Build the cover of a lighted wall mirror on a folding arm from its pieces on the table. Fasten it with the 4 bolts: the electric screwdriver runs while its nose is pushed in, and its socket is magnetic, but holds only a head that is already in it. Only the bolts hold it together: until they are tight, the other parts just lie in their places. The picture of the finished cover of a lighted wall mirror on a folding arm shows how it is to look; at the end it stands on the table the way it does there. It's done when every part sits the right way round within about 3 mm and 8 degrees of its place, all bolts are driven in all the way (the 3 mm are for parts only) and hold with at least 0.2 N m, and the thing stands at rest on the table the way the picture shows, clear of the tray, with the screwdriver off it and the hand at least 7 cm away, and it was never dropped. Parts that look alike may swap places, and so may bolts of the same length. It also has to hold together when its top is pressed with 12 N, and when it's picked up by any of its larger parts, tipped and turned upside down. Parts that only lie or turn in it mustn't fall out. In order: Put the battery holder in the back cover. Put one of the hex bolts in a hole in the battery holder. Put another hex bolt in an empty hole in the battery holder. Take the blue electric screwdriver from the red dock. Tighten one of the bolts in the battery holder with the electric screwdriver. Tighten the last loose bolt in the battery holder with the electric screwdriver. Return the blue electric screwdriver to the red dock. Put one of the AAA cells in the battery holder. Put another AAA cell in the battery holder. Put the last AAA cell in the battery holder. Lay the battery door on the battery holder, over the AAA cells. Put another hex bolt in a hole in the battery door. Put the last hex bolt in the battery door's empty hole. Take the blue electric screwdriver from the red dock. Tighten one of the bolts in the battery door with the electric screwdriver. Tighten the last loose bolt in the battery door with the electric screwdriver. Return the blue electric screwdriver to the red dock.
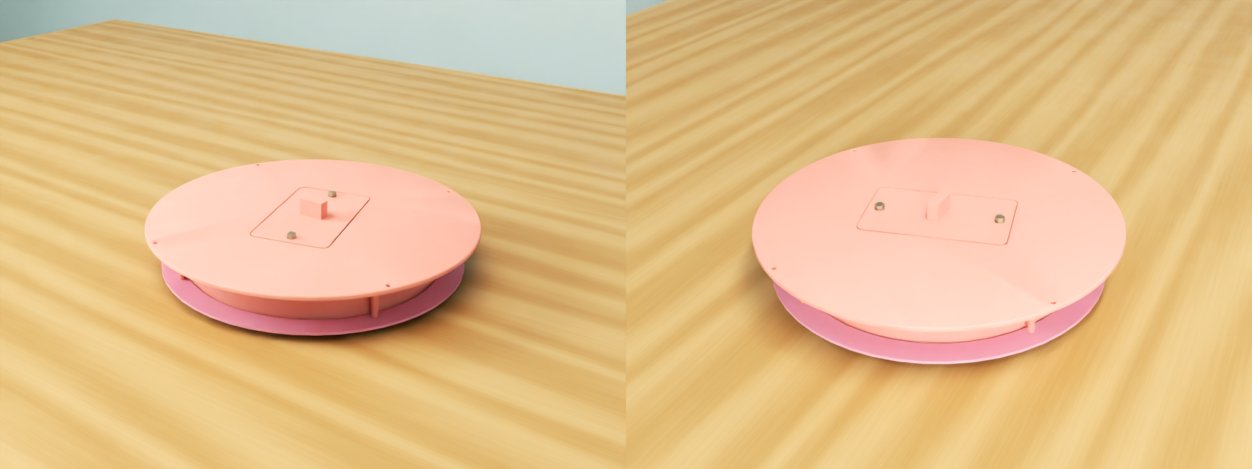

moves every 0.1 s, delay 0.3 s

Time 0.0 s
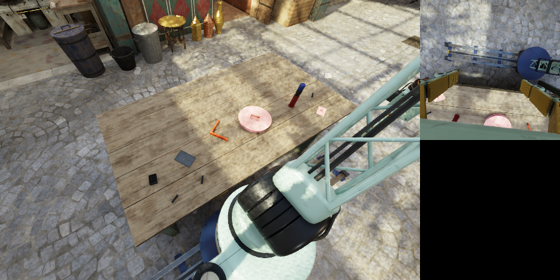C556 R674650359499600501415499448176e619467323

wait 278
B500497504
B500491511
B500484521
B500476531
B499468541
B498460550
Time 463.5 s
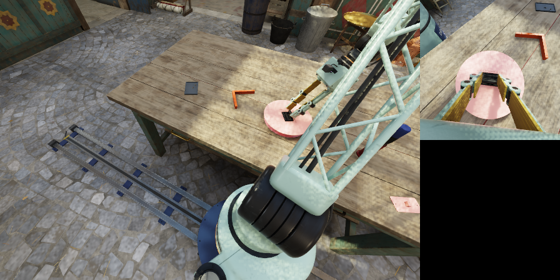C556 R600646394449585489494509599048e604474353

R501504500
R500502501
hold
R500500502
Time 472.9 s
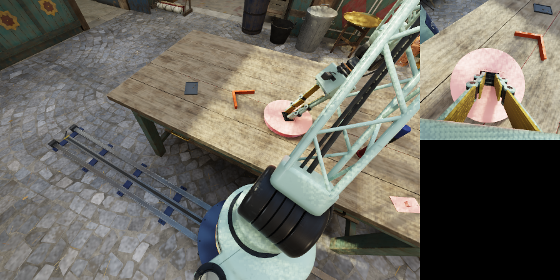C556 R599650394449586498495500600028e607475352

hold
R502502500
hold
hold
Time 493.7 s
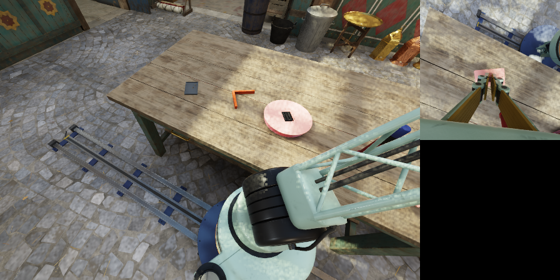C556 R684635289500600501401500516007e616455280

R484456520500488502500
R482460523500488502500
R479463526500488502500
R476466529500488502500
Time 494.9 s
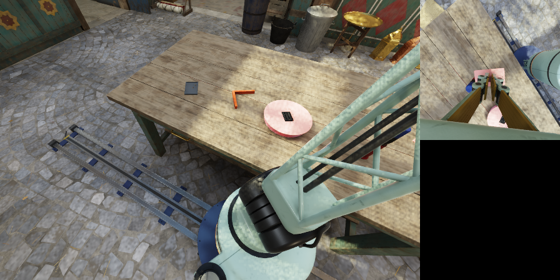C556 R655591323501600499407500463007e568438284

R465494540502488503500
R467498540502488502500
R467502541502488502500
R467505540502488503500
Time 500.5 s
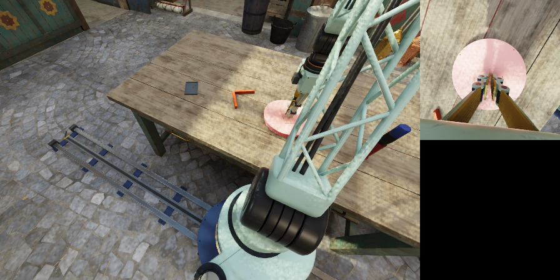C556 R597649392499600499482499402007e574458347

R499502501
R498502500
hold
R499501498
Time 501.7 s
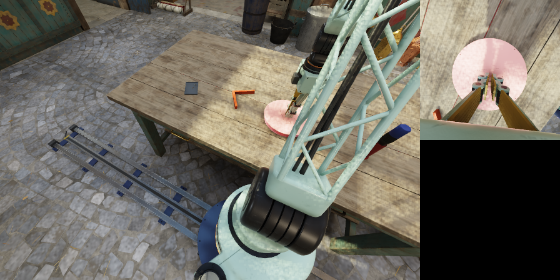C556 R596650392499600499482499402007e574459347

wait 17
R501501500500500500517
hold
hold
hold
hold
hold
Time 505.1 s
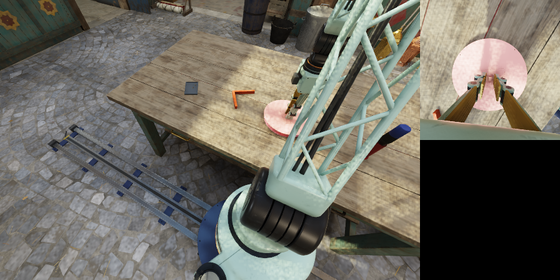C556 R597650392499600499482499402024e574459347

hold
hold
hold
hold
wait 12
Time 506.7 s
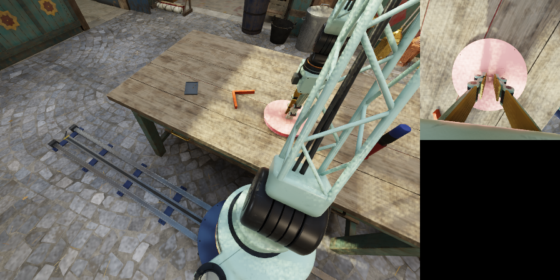C556 R597650392499600499482499402024e574459347

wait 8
R500499500
R499497500
R498493500
R496490502500499500500
R491486505500497500500
R483484509500495500500
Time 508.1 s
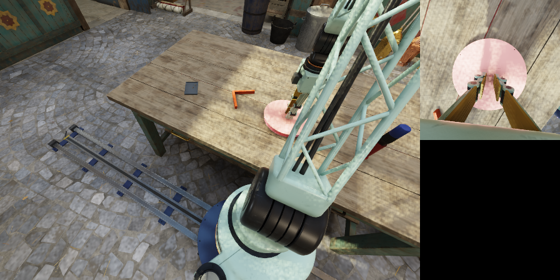C556 R596649392499600499482499402024e574458346

R475484513500493500500
R469486518500490500500
R463487521500489501504
R459489523500488501500
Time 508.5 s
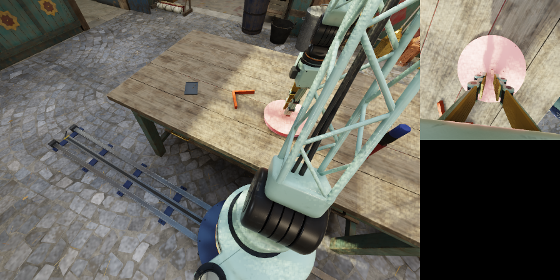C556 R590642395499600499489499401024e567455343

R457491524500487501500
R454492524500486502497
R454493524500487502500
R454495524501487502500
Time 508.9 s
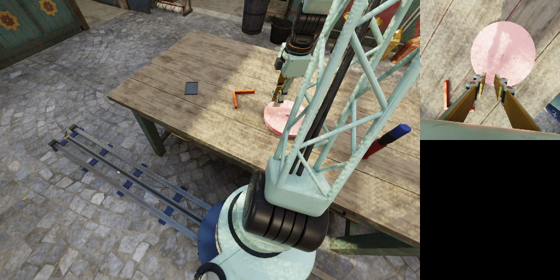C556 R574638404501600498506498400028e556453344

R455497524501487502500
R455497524501487503500
R455499525500486503500
R455500524500486502500
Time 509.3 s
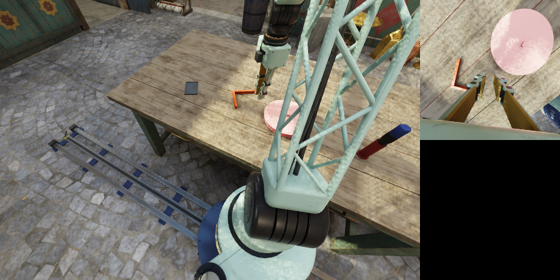C556 R553635416502600498527498404025e545454347

R455503525501487502500
R456505523501487502505
R456506524501487503503
R455507523501487503500
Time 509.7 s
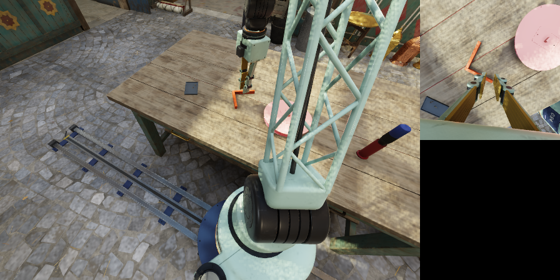C556 R537635424502600498543497410025e535457353

R454508524501487502500
R453508525501487502500
R454509525501487502500
R455510524501487502500
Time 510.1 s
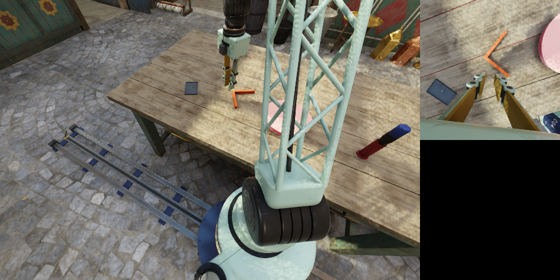C556 R518637434501600498559497420028e525462360

R455512522501487502500
R456514522501487502500
R457516523501486502500
R457518523501487502500
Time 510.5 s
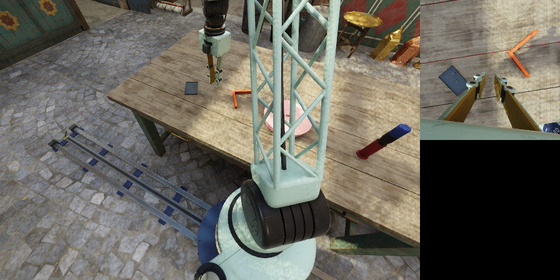C556 R499641443502600497573497432028e514468367

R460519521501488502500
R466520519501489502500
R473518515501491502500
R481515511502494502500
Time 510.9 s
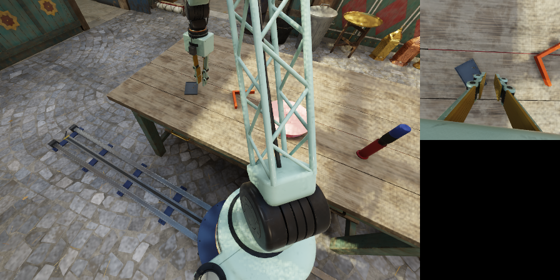C556 R480649453502600497586497449028e504478376

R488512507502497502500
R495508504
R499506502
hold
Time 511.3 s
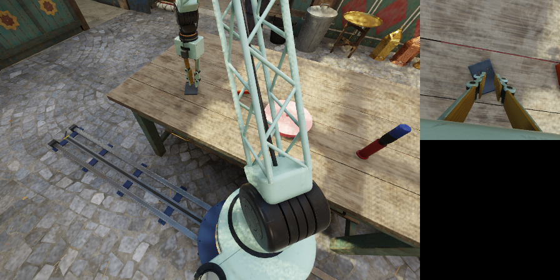C556 R473654457501600497590498456028e498484381

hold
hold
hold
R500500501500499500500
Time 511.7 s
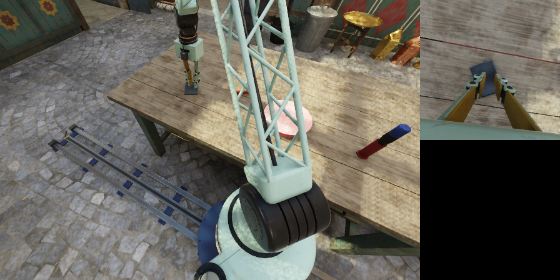C556 R472656458500600498590499456028e498485381

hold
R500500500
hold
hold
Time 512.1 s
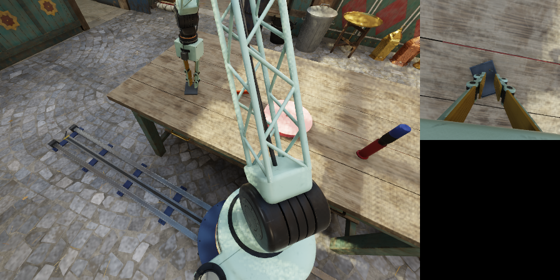C556 R472656458500600498590499456028e498485381

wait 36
R500499500
R500497501
R499494500500501500500
R498491498500502500500
R494489495500504500500
R489489490500506500500
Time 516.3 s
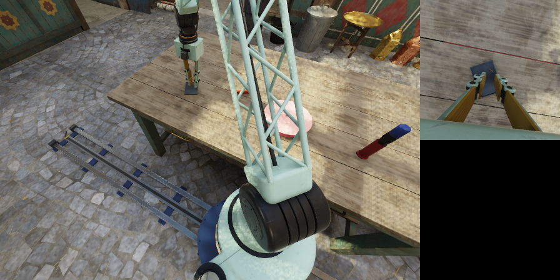C556 R472654458500600498590499456028e498484381

R482491485500509500500
R477494481500512500500
R474498479499514500500
R476502480499513500500
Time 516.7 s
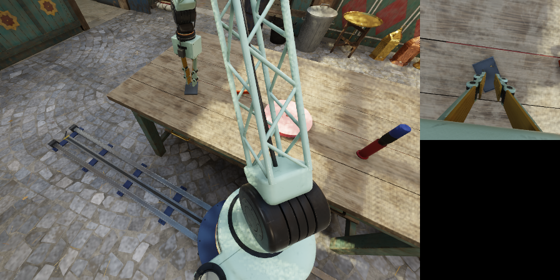C556 R466650453500600499584499446028e496481377

R480503483499511500500
R487504488499508501500
R493503492500505501500
R497502497
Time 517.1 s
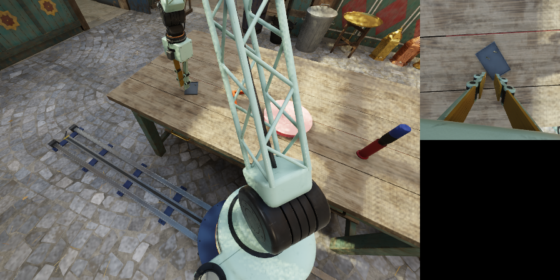C556 R457650445501600499573499432028e490479372

hold
hold
hold
hold
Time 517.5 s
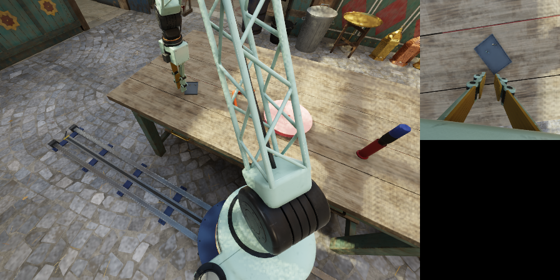C556 R456651444500600499571499430028e489479371

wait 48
R501500500500501500500
R501499501500504500500
R502499502500508500500
R503499504499513500500
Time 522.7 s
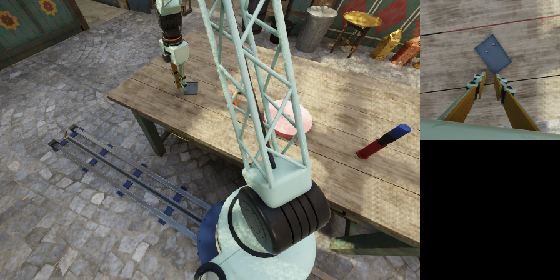C556 R456651444500600499571499430028e489479372

R505500506499519500500
R506500508500524500500
R506500508500527500500
R506501510500528500500
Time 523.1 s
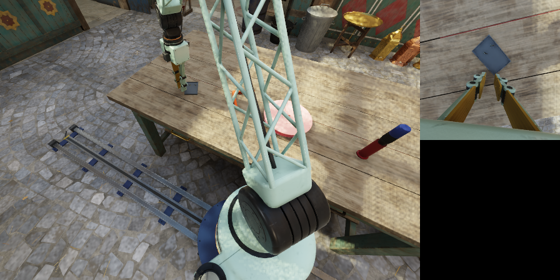C556 R457651445499600498561499420028e490480373

R506502510500529500500
R506501510500529500500
R506501510501530499500
R507503510501530499500
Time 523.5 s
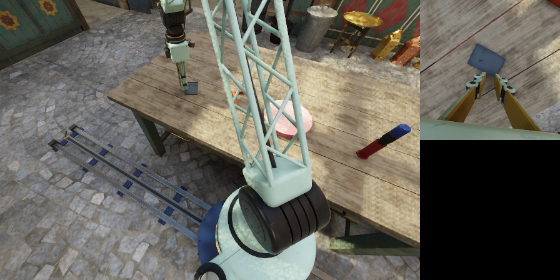C556 R460651449499600498525499403028e492481375

R506504509500529500500
R507503509500529500500
R506503509500529500500
R506504509501529500500
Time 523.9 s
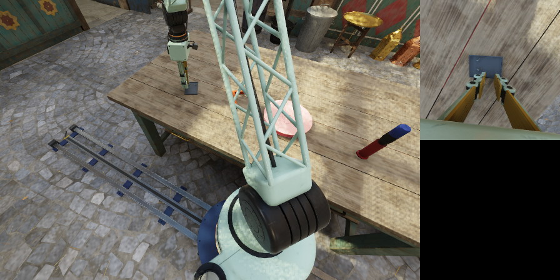C556 R462652453499600499482499402028e493483377

R506505509501529500500
R505504508500528500500
R505504508500525500500
R504504507500521500500
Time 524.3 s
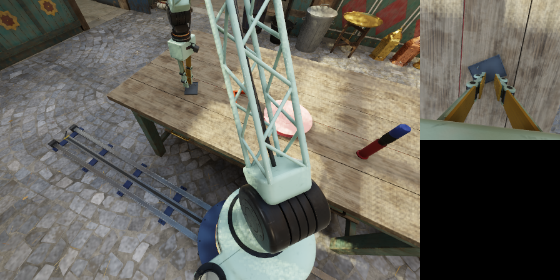C556 R464653456499600500443499418028e494485380

R503503504501516500500
R502502503501510499500
R501501502501506499500
R500501501500502500500
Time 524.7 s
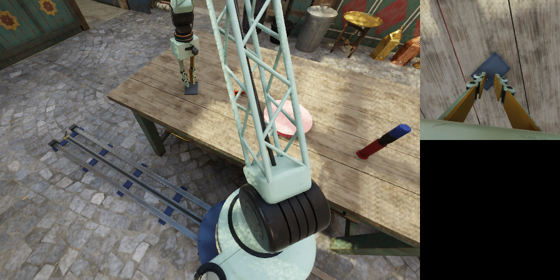C556 R466655459499600500418499443028e495487382

hold
hold
R500500500500500500500
hold
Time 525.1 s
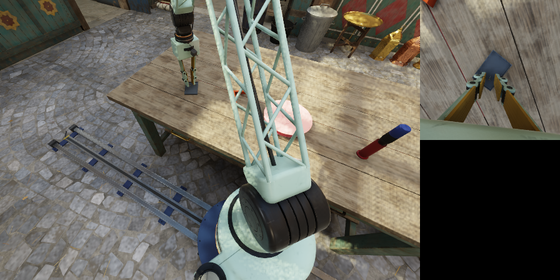C556 R467655460500600500414500449028e495487383

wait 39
R500500500500500500503
R500500499500501500503
R500501499500502500493
R500501500500503500500
R499501501500504500484
R499501501500505500500
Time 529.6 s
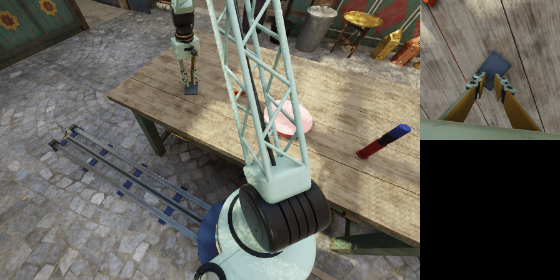C556 R467655460500600500414500450031e495487383

R499502500500505500497
R500504500500504500500
R500505500500503500500
R500506501
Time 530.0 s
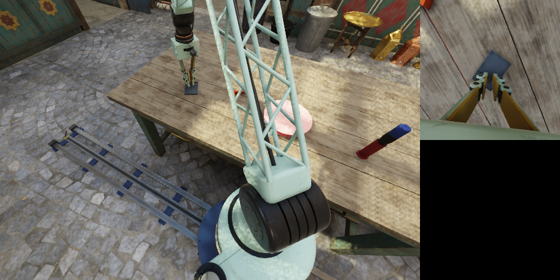C556 R466656460500600501411500455011e495487383

R500505500
R500504500
R500503500
hold
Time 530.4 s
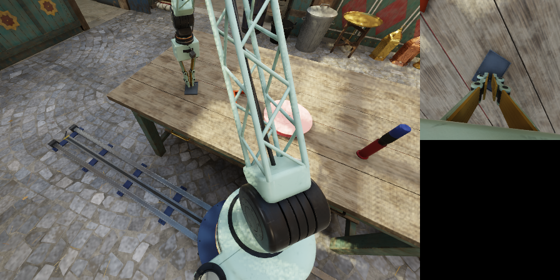C556 R466658460500600500409500458011e495489384

hold
hold
hold
hold
hold
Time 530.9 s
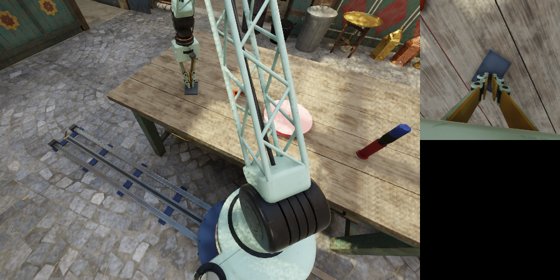C556 R466659460500600501409500458011e494489384

hold
hold
R500500500500500500494
R500500500500500500494
R500500500500500500494
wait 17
R500498500
R502495499
R506492497500499500500
R513489493500497500500
